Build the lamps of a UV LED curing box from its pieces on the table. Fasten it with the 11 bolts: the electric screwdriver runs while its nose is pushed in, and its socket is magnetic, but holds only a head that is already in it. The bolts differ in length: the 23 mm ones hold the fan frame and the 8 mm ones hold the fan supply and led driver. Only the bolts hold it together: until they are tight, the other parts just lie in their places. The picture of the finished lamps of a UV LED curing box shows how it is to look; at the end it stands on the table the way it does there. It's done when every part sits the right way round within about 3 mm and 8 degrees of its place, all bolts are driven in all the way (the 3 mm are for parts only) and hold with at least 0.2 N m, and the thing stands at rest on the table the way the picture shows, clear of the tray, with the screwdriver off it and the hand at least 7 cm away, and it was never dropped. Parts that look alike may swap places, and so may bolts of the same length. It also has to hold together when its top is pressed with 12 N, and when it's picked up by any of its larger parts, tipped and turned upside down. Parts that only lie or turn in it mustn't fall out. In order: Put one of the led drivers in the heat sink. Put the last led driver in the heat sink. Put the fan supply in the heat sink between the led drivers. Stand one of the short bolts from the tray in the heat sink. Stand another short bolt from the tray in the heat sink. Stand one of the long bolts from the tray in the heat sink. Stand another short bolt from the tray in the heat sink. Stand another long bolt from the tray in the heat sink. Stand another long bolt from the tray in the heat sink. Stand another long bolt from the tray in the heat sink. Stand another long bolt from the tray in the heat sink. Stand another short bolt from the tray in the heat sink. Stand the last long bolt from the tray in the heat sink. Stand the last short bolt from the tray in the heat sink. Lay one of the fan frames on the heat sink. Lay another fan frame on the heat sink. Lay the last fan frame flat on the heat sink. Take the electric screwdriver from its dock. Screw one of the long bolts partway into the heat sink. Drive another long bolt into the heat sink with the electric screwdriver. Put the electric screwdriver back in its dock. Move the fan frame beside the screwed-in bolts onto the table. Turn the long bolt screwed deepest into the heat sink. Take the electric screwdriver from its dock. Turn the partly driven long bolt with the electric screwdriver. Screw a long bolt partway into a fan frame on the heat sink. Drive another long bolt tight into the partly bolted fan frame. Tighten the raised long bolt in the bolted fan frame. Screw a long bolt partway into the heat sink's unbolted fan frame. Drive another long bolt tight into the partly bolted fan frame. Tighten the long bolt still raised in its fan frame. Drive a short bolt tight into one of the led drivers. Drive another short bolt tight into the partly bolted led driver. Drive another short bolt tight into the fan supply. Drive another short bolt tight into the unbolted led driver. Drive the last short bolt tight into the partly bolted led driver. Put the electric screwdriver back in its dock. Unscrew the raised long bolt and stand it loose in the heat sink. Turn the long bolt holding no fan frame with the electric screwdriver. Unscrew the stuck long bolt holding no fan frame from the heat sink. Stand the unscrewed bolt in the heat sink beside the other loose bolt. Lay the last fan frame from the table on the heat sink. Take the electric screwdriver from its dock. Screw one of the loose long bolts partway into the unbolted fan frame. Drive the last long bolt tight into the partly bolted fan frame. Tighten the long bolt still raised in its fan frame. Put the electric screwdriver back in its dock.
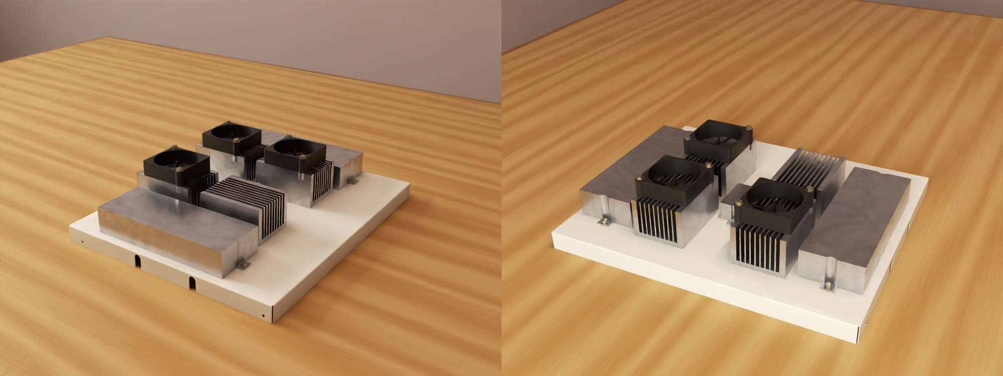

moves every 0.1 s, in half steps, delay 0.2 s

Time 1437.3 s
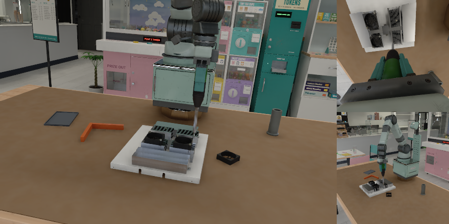C519 R526550456500600500513500599037e506431508

R500500500500492500500
hold
hold
hold
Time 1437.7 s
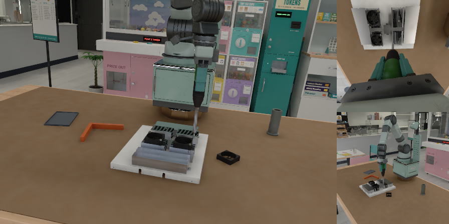C519 R526550456500600500504500600037e506431508

R500502500
R500500500
hold
R500500500500498500500
